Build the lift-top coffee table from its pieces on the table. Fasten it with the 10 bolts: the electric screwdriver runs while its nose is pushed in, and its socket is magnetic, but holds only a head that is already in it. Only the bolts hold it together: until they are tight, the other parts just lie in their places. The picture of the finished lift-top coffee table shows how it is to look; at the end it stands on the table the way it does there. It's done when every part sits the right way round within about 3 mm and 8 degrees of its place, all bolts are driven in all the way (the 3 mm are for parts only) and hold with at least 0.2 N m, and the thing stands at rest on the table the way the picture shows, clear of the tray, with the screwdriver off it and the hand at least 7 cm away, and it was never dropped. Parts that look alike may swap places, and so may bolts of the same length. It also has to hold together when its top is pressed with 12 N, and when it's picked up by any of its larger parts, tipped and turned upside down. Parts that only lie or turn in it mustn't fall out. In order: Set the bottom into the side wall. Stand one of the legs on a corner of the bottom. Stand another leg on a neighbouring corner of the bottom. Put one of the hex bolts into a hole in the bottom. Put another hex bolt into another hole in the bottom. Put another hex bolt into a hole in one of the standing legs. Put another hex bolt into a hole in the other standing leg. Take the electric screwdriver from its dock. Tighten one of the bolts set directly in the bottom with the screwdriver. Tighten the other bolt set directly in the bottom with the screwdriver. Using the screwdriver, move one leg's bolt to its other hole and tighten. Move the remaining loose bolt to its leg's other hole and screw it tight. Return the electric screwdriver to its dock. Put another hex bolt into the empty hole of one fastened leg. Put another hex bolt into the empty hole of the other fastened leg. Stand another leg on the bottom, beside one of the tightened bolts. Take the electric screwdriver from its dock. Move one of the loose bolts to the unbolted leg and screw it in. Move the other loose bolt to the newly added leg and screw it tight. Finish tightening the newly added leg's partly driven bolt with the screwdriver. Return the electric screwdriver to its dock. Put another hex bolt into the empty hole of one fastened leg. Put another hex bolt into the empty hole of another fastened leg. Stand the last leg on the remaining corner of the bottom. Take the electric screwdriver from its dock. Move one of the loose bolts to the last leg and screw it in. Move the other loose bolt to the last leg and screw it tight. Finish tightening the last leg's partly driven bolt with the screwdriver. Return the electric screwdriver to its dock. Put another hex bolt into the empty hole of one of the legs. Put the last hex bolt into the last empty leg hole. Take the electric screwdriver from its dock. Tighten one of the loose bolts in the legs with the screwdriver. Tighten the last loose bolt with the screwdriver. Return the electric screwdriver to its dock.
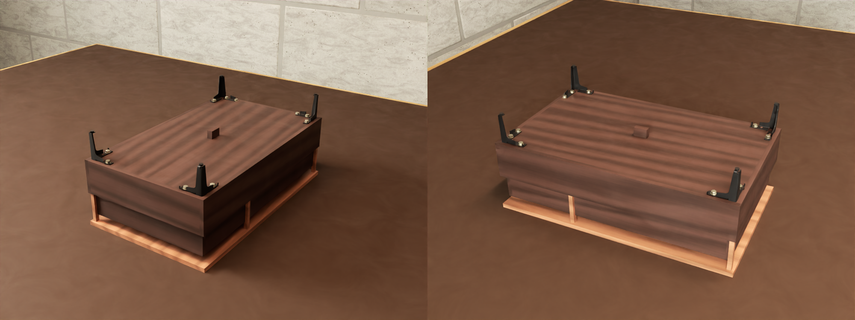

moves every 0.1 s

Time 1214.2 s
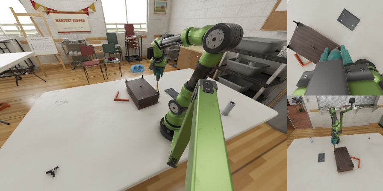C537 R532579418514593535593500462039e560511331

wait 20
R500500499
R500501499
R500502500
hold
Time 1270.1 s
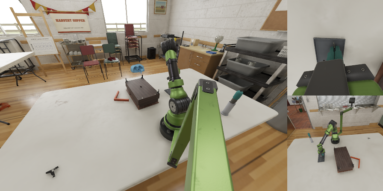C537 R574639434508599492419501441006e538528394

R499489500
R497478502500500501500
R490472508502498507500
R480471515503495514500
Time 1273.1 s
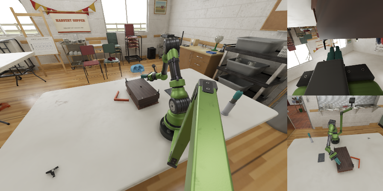C537 R499606467420527554444500417006e540526392

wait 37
R501501501
R503502505
R506503508
R507504510
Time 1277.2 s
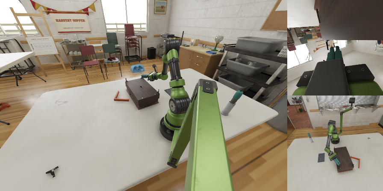C537 R501606469420527554444500417006e540528394

R506504510500499500500
R504504508
R503505504
hold
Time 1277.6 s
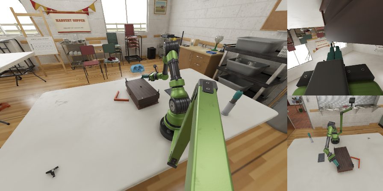C537 R503609472420527553445500417006e541530397

hold
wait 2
Re495501500
hold
hold
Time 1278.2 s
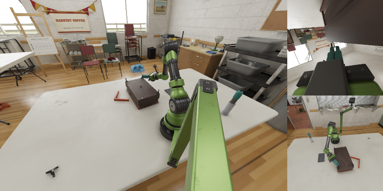C537 R503609472420527553445500417006e540530397

hold
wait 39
R500501500500501499500
hold
hold
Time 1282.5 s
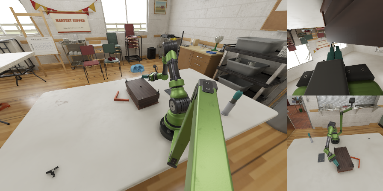C537 R503609472420528554444501417006e540530396

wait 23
R500500500501499501500
R500501500
R500502500
R500503500
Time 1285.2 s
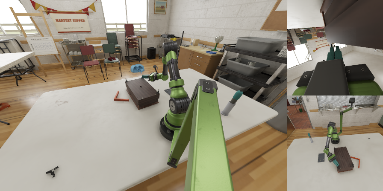C537 R503609472420526553445501417006e540531397

R500503500
R500504500
R500505499
R500500500500500500500
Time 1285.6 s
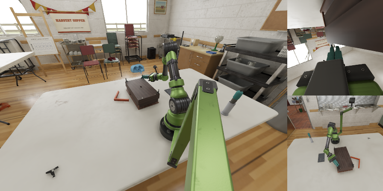C537 R503610472419525554445501417006e540531398

hold
hold
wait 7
R500501500500500501500
R500502501
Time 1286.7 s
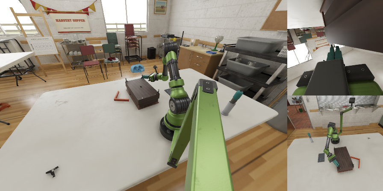C537 R503610472419525554445500417006e540532398

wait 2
R500502500
hold
R500502500500499499500
hold
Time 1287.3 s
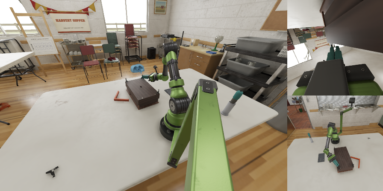C537 R503610472419525553446501416006e540532398

R500502499
R500502499500500500500
R500502500
R501502500
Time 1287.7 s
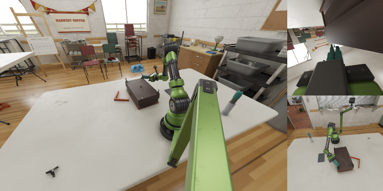C537 R503610472418524553446501416006e540532398

R501503499
R499502499
hold
R499502501
R500501501
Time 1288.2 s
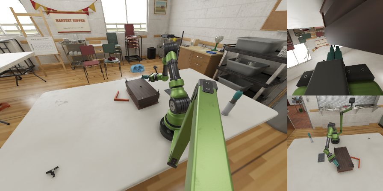C537 R503610472419525553446501416006e540532399

R500501500
hold
R500502500
R500502501
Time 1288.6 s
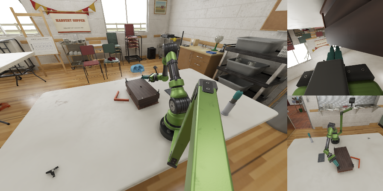C537 R503611472419525553446501416006e540532399

R500502501
R500501500
R500501500
R500502500
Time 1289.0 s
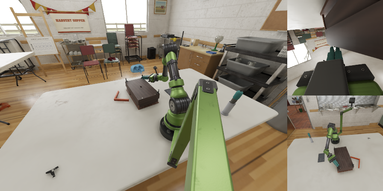C537 R503611472419525553446501416006e540533399

R500503500
hold
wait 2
R500502499
hold
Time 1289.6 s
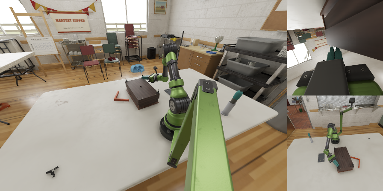C537 R503611472419524553446501416006e540533400

R500502499499499500500
R500500500500500500500
hold
hold
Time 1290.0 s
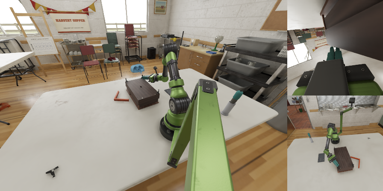C537 R503611472419524553446501416006e540533400

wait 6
R500500500500500500514
R500500500500500500504
hold
hold
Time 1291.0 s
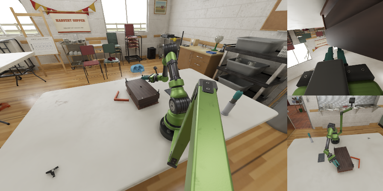C537 R503611472419524553446501416011e540533400

hold
hold
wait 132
R502498499
R504495497
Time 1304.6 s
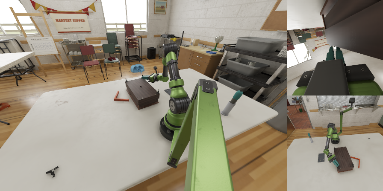C537 R503611471419524553446501416010e541533399

R506488496500500499500
R506481497500499498505
R512478495500496493500
R523477492500492485500
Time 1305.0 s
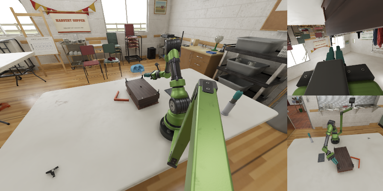C537 R508603469419530550449505414010e542527394

R535480488499489477500
R544487485499486472510
R548495484499485469500
R550502484499485468513
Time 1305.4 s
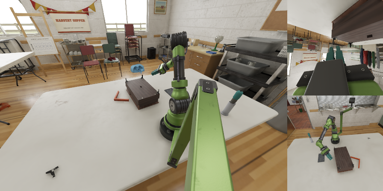C537 R527598463430563534473520406010e545520383

R550510484499484468500
R551517484499484468514
R550524485499484469500
R550529486499485470500
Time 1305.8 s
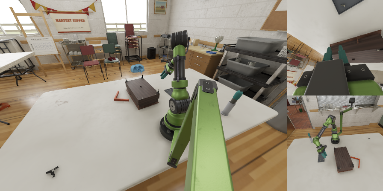C537 R546604457456587521502525403024e545518381

R548534487499486472500
R544537488499487474500
R538539489499489477500
R532540491499490480500
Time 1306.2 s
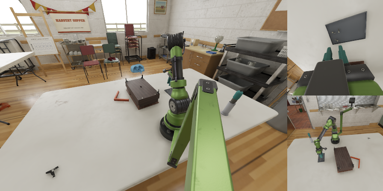C537 R567622451492599514531516406024e543521385

R522536495499493486500
R510530498
R503520500
R500509500
